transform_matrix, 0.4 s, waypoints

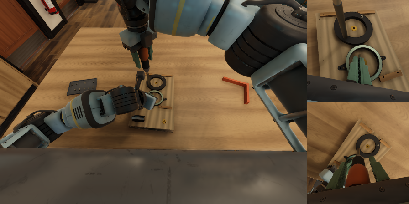R 558 41 192, 2 -8 -100, 70 -71 7, 52. L 484 16 49, 58 -33 -75, -50 -87 0, 2. Base. Camera 200 0 471, 51 1 -86, 1 -100 0
right matrix: 0.713 0.701 0.020 0.558 0.700 -0.710 -0.081 0.041 -0.043 0.072 -0.996 0.192; gripper: 0.052
left matrix: 0.650 -0.496 0.576 0.484 -0.368 -0.869 -0.332 0.016 0.665 0.004 -0.747 0.049; gripper: 0.002
base: 0.000 0.000 0.000

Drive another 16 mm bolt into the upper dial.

right matrix: 1.000 -0.019 0.015 0.560 -0.017 -0.995 -0.094 0.039 0.017 0.094 -0.995 0.192
left matrix: 0.670 -0.490 0.558 0.485 -0.377 -0.872 -0.312 0.019 0.639 -0.002 -0.769 0.033; gripper: 0.000
